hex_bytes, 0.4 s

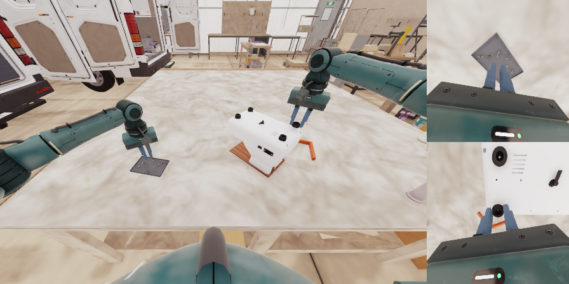R 317 290 461, 0 100 0, -83 0 55, 24. L -275 428 421, 0 100 0, -89 0 -47, 10. Base. Head 0 40. Camera 514, 0 64 77, 100 0 0

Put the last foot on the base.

80080081A800800800FF580080180080B8077FFE8E800800800800800
